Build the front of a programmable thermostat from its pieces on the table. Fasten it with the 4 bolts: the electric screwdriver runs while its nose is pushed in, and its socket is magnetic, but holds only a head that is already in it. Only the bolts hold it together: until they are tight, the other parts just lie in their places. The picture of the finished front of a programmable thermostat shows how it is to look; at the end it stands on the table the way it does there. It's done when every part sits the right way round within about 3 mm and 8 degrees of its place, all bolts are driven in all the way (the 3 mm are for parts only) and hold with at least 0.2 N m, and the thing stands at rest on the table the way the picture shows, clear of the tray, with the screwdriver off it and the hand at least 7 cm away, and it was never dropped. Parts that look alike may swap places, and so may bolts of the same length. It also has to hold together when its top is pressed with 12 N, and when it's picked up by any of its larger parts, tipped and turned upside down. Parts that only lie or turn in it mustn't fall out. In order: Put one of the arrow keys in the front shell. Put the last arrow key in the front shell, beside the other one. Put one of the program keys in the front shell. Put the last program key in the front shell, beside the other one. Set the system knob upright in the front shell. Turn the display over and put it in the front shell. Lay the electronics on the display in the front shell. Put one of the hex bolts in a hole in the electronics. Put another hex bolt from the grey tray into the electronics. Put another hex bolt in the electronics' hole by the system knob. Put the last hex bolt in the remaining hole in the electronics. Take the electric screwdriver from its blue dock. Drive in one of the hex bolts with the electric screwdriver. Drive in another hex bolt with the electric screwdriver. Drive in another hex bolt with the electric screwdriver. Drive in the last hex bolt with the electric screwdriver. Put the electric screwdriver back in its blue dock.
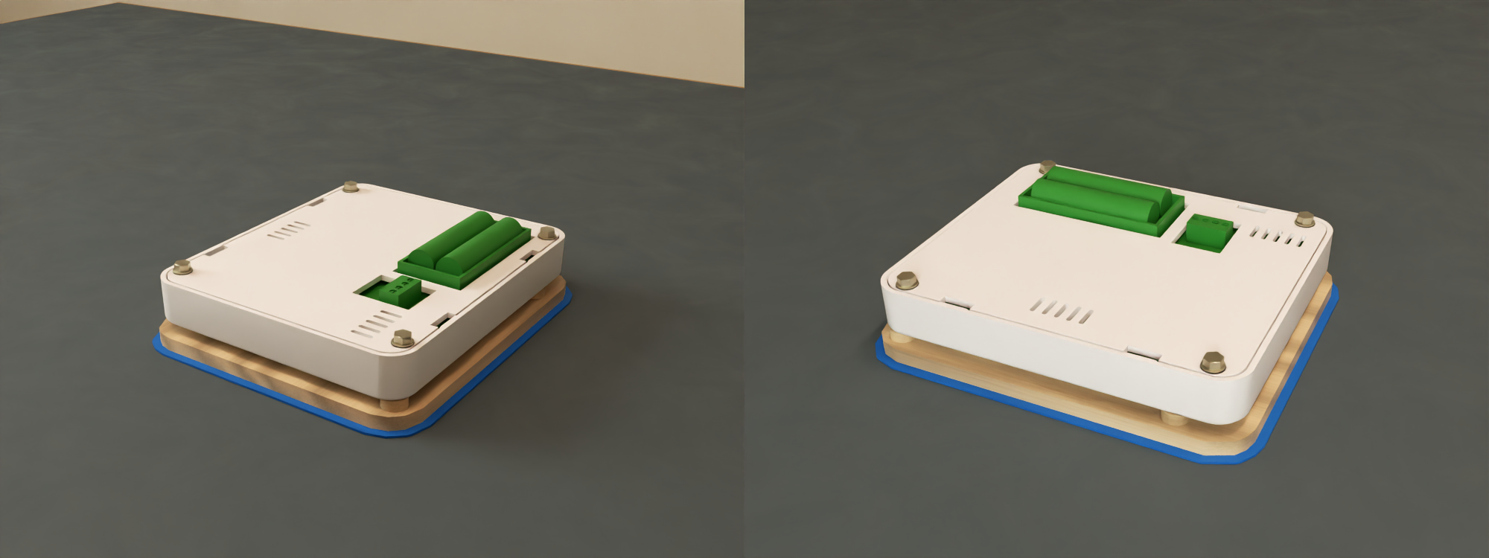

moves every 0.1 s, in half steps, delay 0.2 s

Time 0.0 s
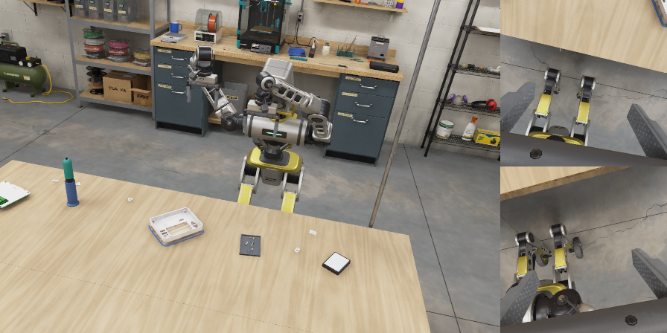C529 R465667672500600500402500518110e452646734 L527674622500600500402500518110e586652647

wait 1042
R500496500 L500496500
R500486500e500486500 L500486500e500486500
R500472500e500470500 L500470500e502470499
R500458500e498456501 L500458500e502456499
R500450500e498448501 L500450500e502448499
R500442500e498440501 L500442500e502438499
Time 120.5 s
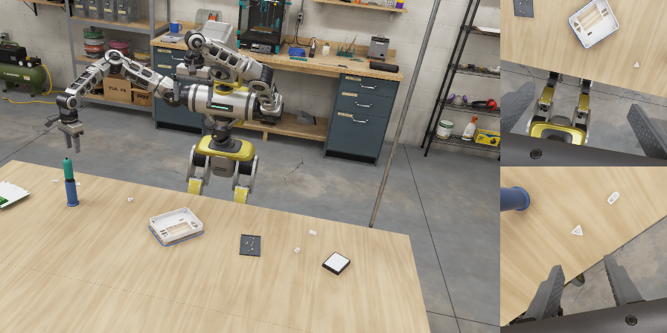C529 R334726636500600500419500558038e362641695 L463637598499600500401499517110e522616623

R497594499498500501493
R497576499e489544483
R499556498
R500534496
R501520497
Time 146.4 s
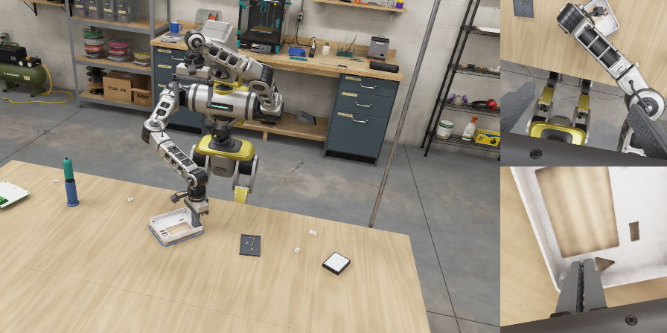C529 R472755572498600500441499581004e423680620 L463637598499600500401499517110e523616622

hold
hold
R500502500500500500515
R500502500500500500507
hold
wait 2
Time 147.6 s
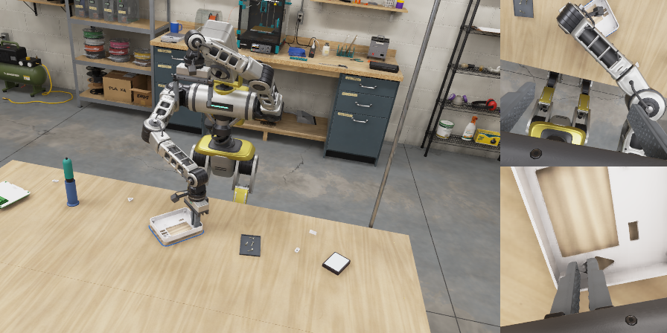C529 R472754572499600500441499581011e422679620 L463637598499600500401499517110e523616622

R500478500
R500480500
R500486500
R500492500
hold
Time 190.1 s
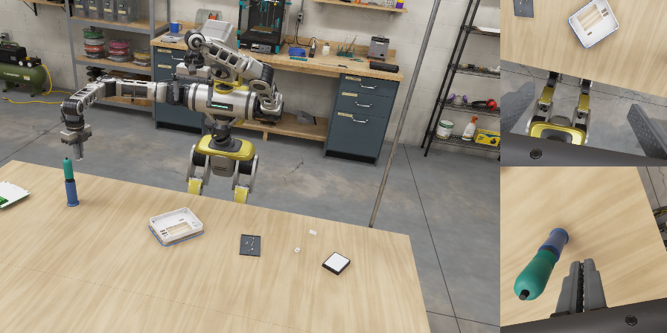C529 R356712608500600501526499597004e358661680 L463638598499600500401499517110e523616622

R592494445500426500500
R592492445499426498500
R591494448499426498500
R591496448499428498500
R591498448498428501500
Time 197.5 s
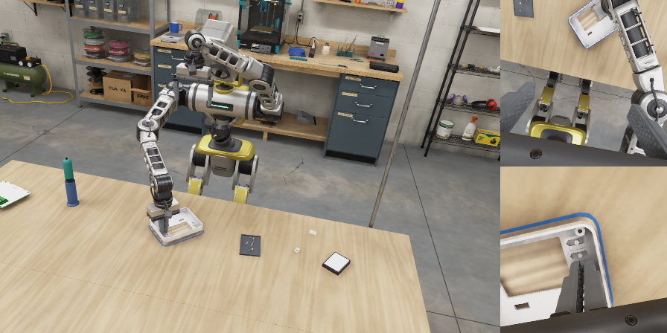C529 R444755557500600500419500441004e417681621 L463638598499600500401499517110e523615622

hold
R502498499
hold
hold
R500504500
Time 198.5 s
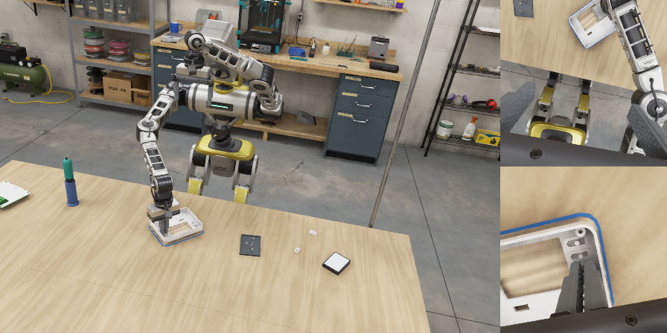C529 R444755557500600500419500441004e416681621 L463637598499600500401499517110e523615622

R500500500500500500514
R500500500500500500507
hold
hold
hold
R500496500
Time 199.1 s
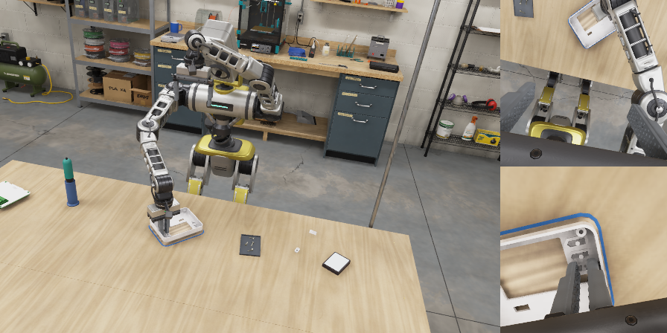C529 R444755557500600500419500441011e416681621 L463637598499600500401499517110e523615622

R500492500
R500486500e492484497
R500480500
R500476500
R500474500
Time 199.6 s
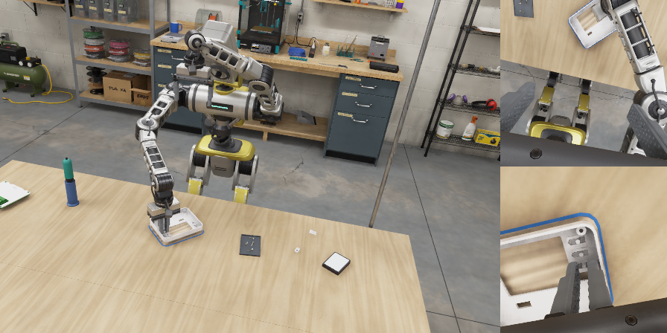C529 R444753557500600500419499441011e415679621 L463638598499600500401499517110e522617623

R501480502
R500486500
R500492500
hold
hold
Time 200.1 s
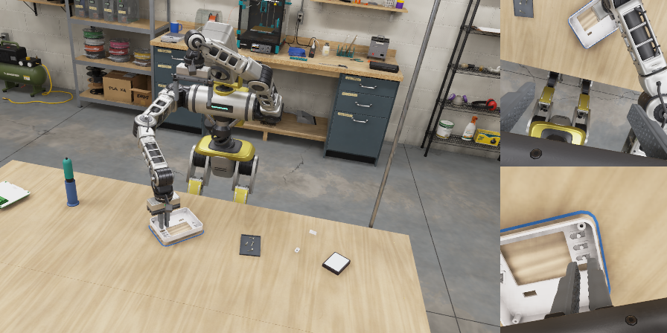C529 R444748558500600500419500441011e414676621 L463637598499600500401499517110e522616623

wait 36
R500498500 L502502499
R499488503 L509510496500496500500
R494474507 L520520492500492500493
R487460516498500501500 L535536486500490500500
R478450531497500499500 L550548480500486500486e570508471
R465442547496500500500 L564560472500480500500
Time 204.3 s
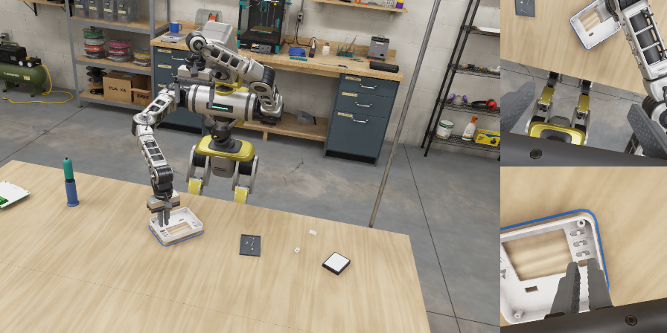C529 R443743559500600499419499441011e409673622 L468642596500600500401500512103e529618620

R458440560494500500500 L572566469500476500493
R453442566494500502500 L572572469500476500500
R451444570494500502500 L570572471500476500493
R449442572494500500500 L570574471502476499500e574530492
R448440575494500500500 L570572470502476499494
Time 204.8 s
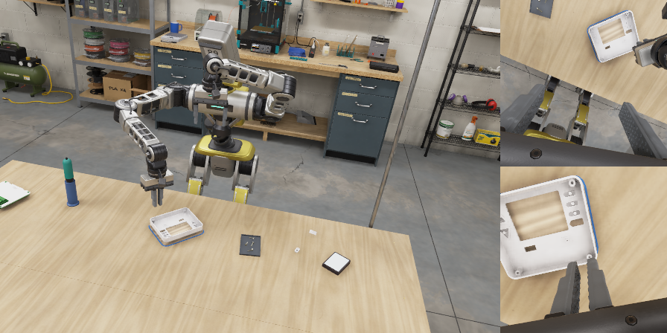C529 R433729572499600494420495441011e387663633 L484658589499600499400499494082e551624613

R448442575494500502500 L573570466500476500500
R448444573494500502500e440472576 L575570466500478500493
R447446571494500502500 L575574467500478500500
R446446574494500500500 L572574469500476500493
R446446576496500500500 L572574469500476500500
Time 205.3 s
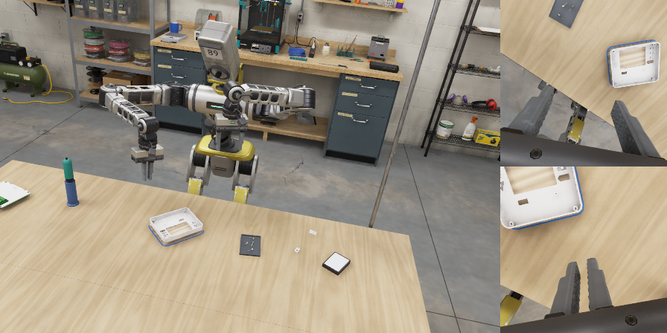C529 R418712594497599486420489441011e369656653 L505679580499600500404499471069e569633613

R448444573496500502500 L572574471499476498493
R454450562496500502500 L572574471499476498500e543534515
R463460547496500502500e482502563 L571572467500476500493
R475474534498500501500 L572570469500476500500
R484482519 L574572470500476500493
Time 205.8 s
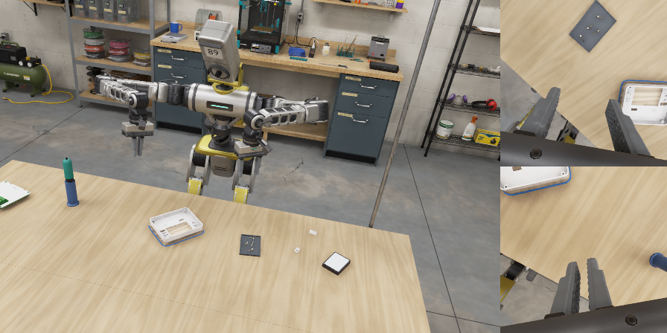C529 R406700610497598481420486442011e360656675 L522697573500600500412499452048e582644616

R493492509 L574572470500476500500
L573570468499478498493
L572570469499478498500e522526511
L572572471498476501493
L572572469498476501500
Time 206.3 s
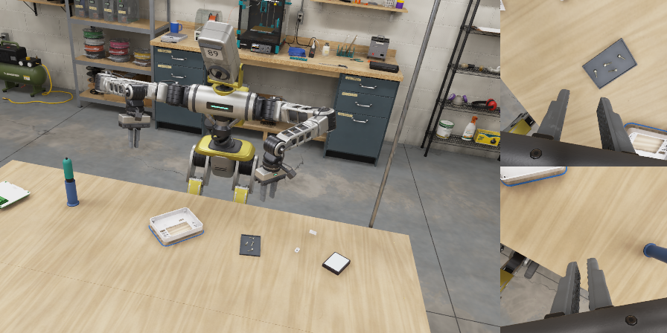C529 R404696614497598480420485442011e359656678 L544718564500600500426500433034e589653619

L572574469500476500493
L575572466500476500500
L573570468499478498495
L564568472499480498500
L551562477498484501500e489524489
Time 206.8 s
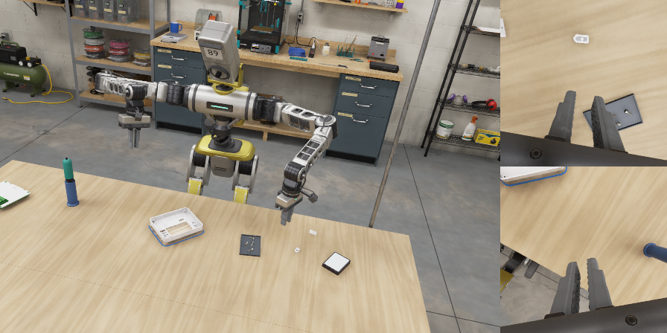C529 R404696614497598480420486442011e359656678 L561735556499600500441500419015e591662619

L535552486498488501500
L520540492499492498500
L509528496
L503516497500498500503
L499506498498500501500
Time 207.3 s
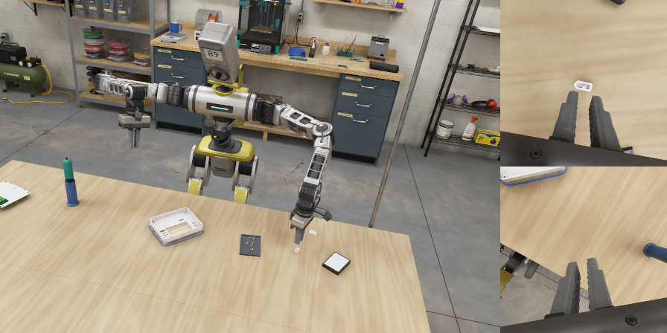C529 R404696614497598480420485442011e359656678 L572750552500600500451500413015e589667616

L498502501498500501495
hold
hold
hold
hold
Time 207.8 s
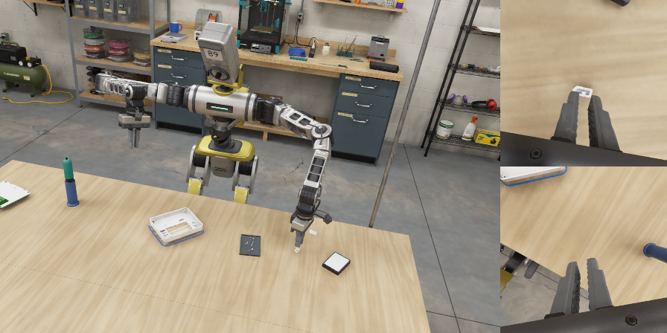C529 R404696614497598480420485442011e359656678 L572751552500600499451499413013e589668616

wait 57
L499504498
L499510498
L497520499500502500500
L498524501
L500524500500502500500
L500520500
L500516500
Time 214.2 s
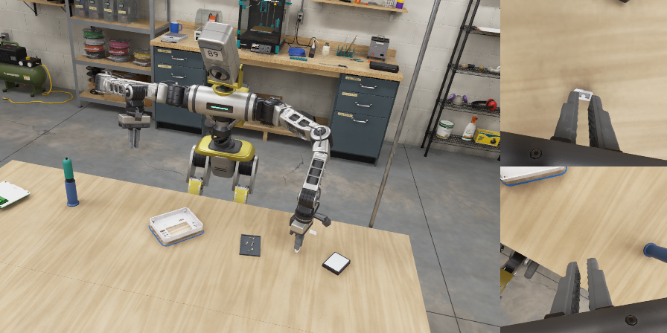C529 R404696614497598480420486442011e359656678 L572755551500600499450499413013e588670615

L500510500
L500506500
hold
L500502500499502498487
hold
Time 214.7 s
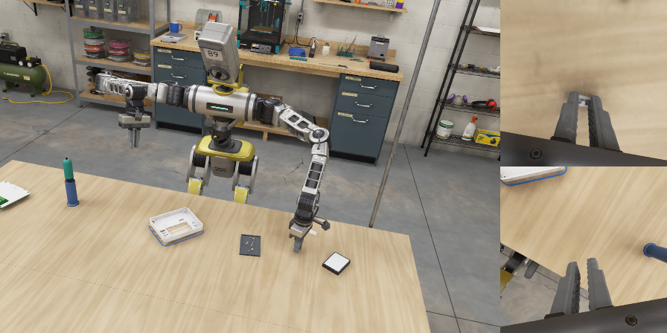C529 R404696614497598480420485442011e359656678 L572758551500600499450499413013e587672615

L500502500500500500500
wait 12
L500500500
L500496500
L500486500
L500474500
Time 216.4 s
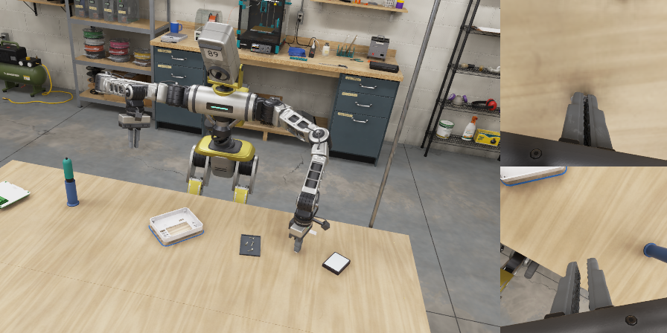C529 R404696614497598480420486442011e359656678 L571758552500600499450499414003e587671615

L500462500
L500450500
L500444500
L500446500502500499500e507472506
Re501500502 L500456500
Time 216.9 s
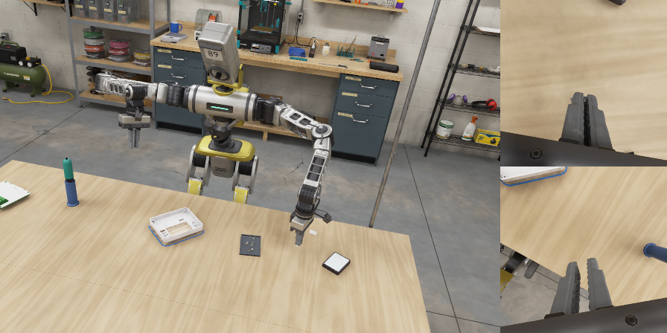C529 R404696614497598480420486442011e359656678 L572747552500600499450499414003e590667617

L500470500e502484504
L501482502
R499496498498500501500 L499484498
hold
hold
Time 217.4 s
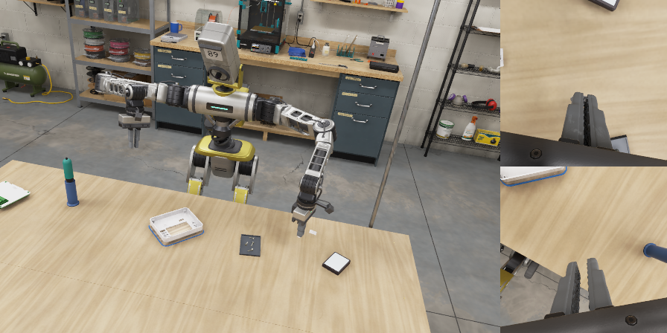C529 R404696613496598480420485442011e359656678 L572739552501600500450500414003e590663618

hold
B500500499
R495500504500502500500 L494500496 B500500491
R488500513500504500500 L478500487500504500500 B500500478
R476500527500508500500 L456500477500510500500 B500500463
R469500536500512500500 L441500472500512500500 B500500450
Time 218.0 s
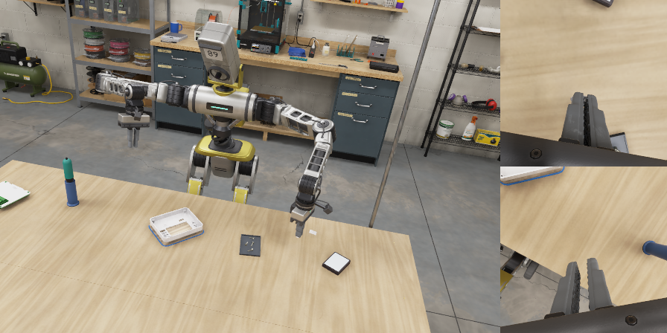C529 R400696617495598480417485446011e359657684 L566739548500600500446500416003e587663614

R468500539500512500500 L436500474500512500500 B500500439
R474500537500510500500 L440500479500510500500 B500500431
R482500531500508500500 L449500486498508501500 B500500427
R490500523500506500500 L465500493498506501500 B500500426
R495500515 L481498497 B500500427
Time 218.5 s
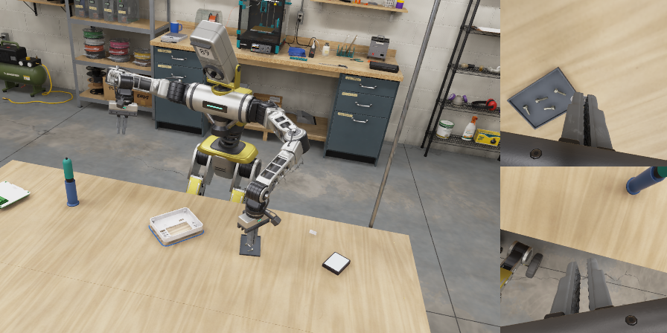C529 R380696649489598482404485475011e360661724 L514740531500600500422500437003e553665589

R499500503 L497498499 B500500432
R503500490 L513500501 B500500441
R506500478502496499500 L532500500500496500500 B500500452
R508500467502492499500 L549500498500492500500e538490504 B500500465
R509500458500490500500 L561500495500488500500 B500500479
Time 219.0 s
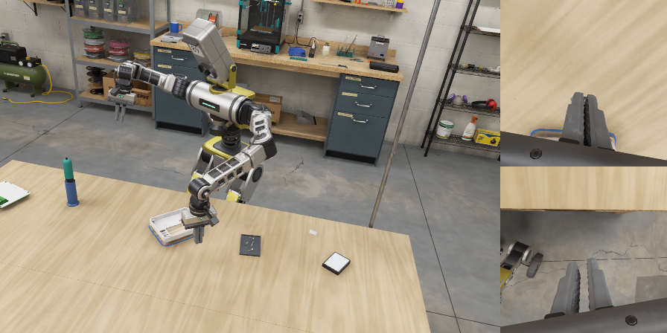C529 R372696676486598485401485498011e370661753 L475739530500600499409500458003e527665577

R510500451500488500500 L569502496500488500500
R510498451500488500500 L568500496500488500500
R508500462500490500500 L553500498500490500500
R504500479 L530500499
L513500499500498500500
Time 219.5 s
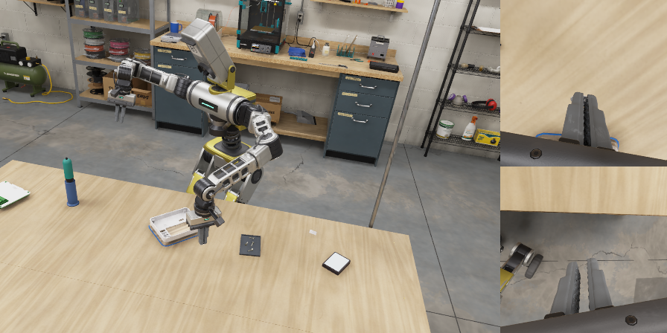C529 R374696668487598485401485492011e368658746 L486739529500600499413499451003e537663577

R501500497500498500500 L504500500
hold
hold
hold
hold
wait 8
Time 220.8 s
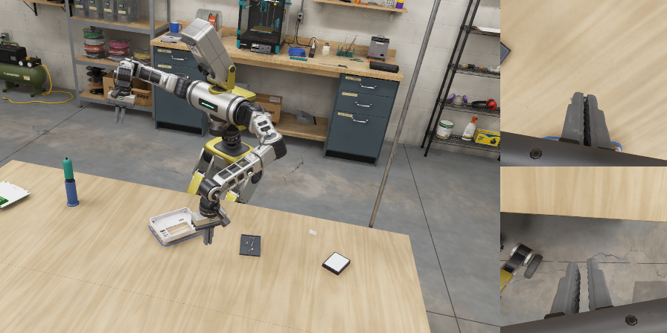C529 R374696667487598485402485490011e368657745 L488739529500600499413499451003e538664577

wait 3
L497500503
L489500509
L473502518500498500500
L454504530500496500500
L437506543500494500500
L424504552500494500500
L416504558500494500500e451492496
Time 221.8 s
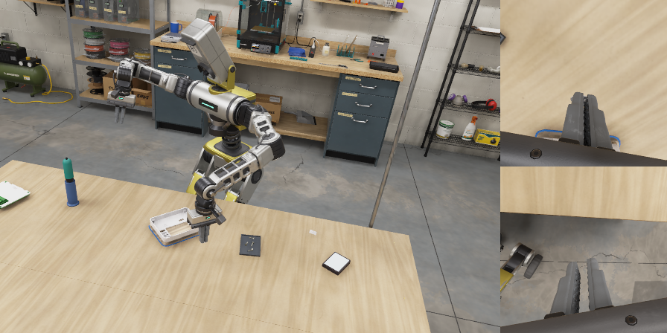C529 R374696667487598485402485490011e368657745 L480740534500600499414500449003e534663577

L413506557500494500500
L413506557501494502500
L414508559501494502500
L419510556500494500500e434498503
L427512549500494500500
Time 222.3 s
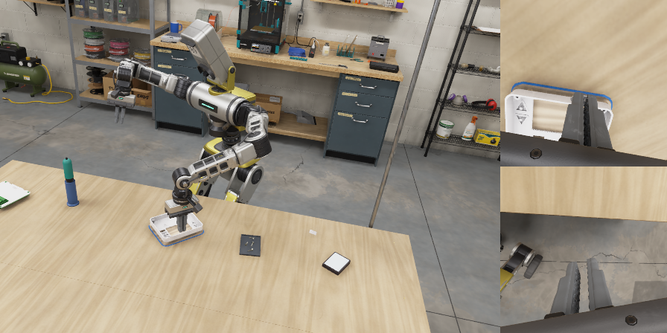C529 R374696667487598485402485490011e368658745 L458742549500600499417499444003e520663576

L443518540
L460524529501496502500
L474520517
L488516507
L496512502
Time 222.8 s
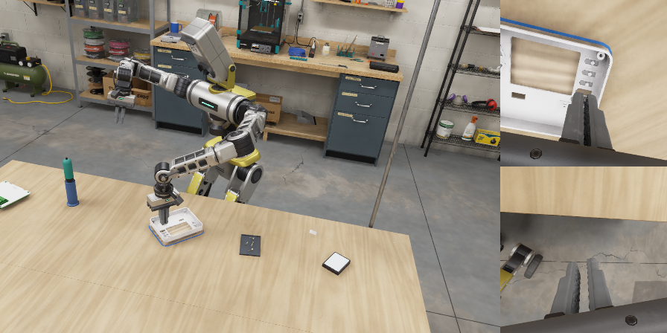C529 R374696667487598485402485490011e368657745 L442747560499600500420499440003e507665577

hold
hold
hold
hold
hold
hold
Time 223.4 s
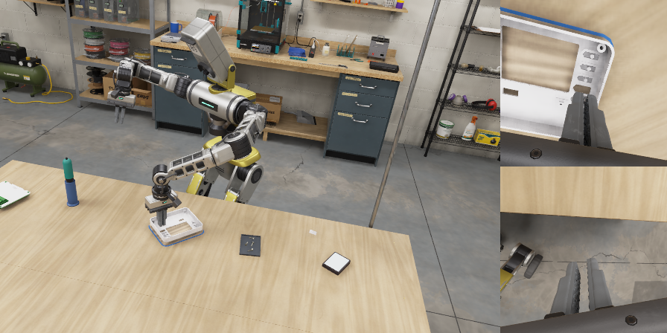C529 R374696667487598485402485490011e368657745 L442748561499600500420499440003e507666577

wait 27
L500502500
L501506502
L501512502
L501518502
L500522500
L500522500
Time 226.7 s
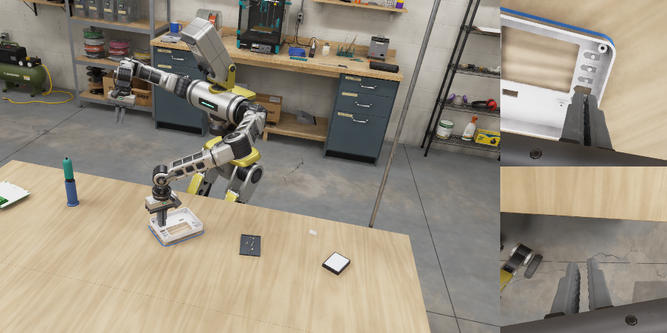C529 R374696667487598485402485490011e368657745 L442750561499600500420499440003e507667577

L500518500
L500512500
L500508500
L500506500
L500508500
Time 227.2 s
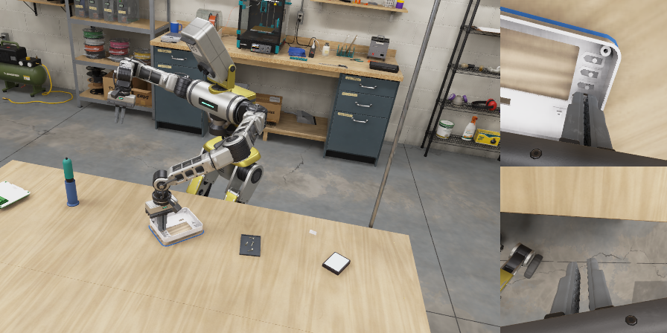C529 R374696667487598485402485490011e368657745 L442754561499600500420499440003e506670578

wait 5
L500504500
hold
L500502500
L499502498
hold
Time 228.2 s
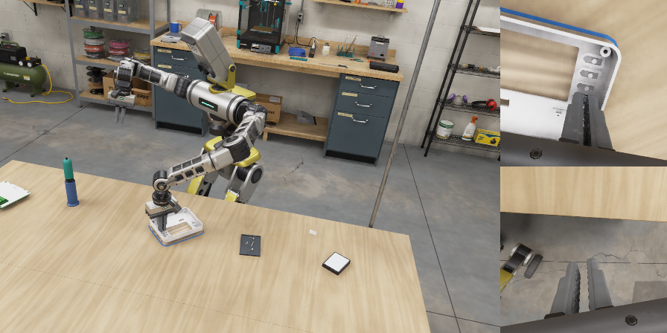C529 R374696667487598485402485490011e368657745 L442754561499600500420499440004e506670578

hold
L499504498
L500506500
hold
hold
hold
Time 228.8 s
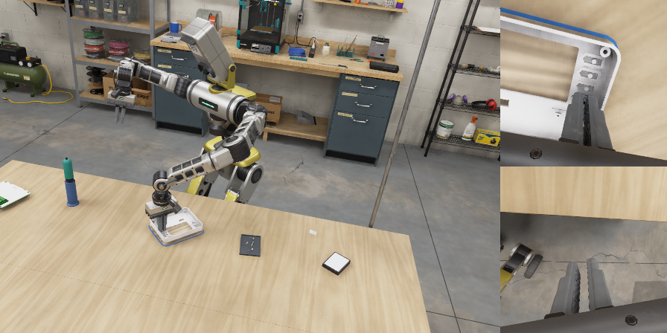C529 R374696667487598484402485490011e368657745 L442754561499600500420499440004e506670578

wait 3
L500504500
L500502500
L503502501
hold
L501502502
L501502502
L498504501
L498506501
Le492494501
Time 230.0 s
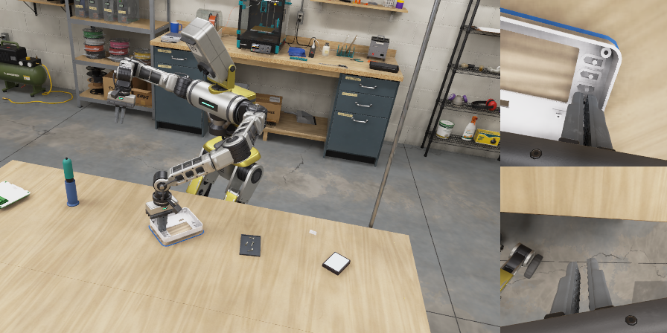C529 R374696667487598485402485490011e368657745 L442755561499600499420499440004e506670578

hold
hold
hold
L500502500500500500514
L500502500500500500507
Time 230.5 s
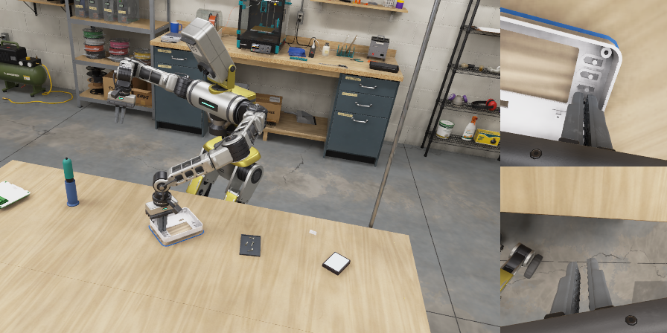C529 R374696667487598485402485490011e368657745 L442755561499600499420499440004e505669578

hold
L500502500
L500500500
L500496500
L500490500
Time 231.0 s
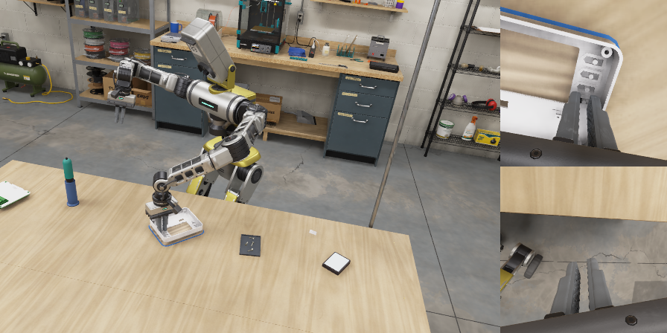C529 R374696667487598485402485490011e368657745 L442755561499600499420499440011e505669578

L499482498
L500478500
L500476500
L500476500
L499480498
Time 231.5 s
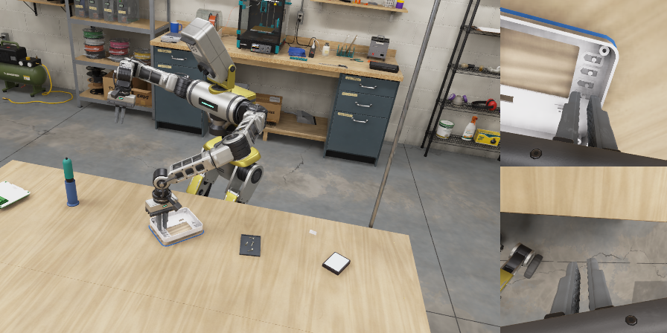C529 R374696667487598485402485490011e368657745 L442751561499600499420499440011e506667578

L500486500
hold
hold
hold
hold
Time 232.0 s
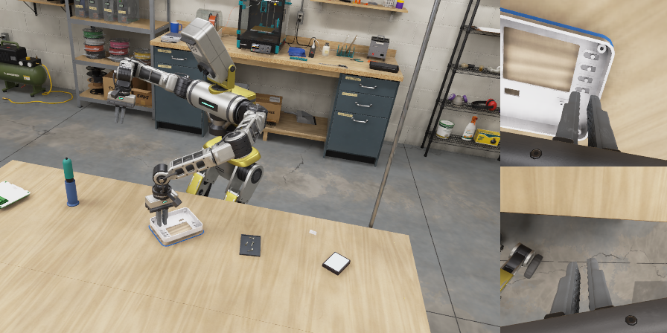C529 R374696667487598485402485490011e368657745 L442748561499600499420499440011e507665577

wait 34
L502492499
L504484498
L516476498500492500500
L533472497500484500500
L558474494500476500500
L581482491500468500500
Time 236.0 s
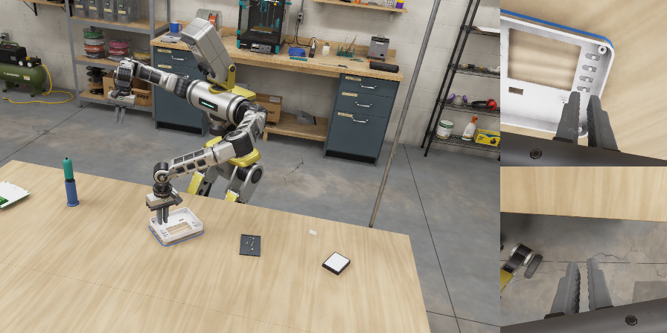C529 R374696667487598485402485490011e368657745 L444744560499600499422499437011e511663577

L594488488500462500500e586482500
L599490488502458499500
L602492491502456499500
L606492490499456498500
L608494489499456498500
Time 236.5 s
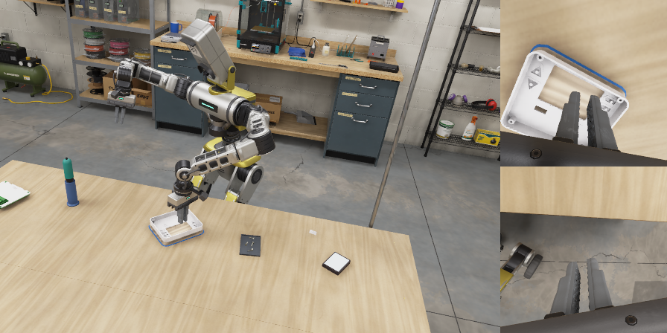C529 R374696667487598485402485490011e368658745 L470740558499600499450499413011e535659577

L610492488502456499500
L610494488502456499500
L608494489499456498505
L605496494499456498500
L606498500500458500500
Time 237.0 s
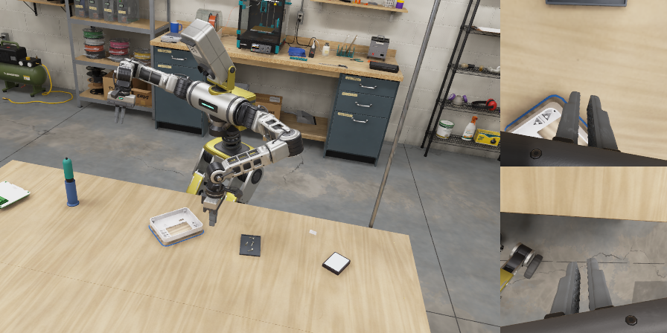C529 R374696667487598485402485490011e368658745 L496738555499600499485499401011e561663586

L604502507500458500500
L601506520502460499504
L600510529502462499500
L600510533499462498504
L600510535499462498500
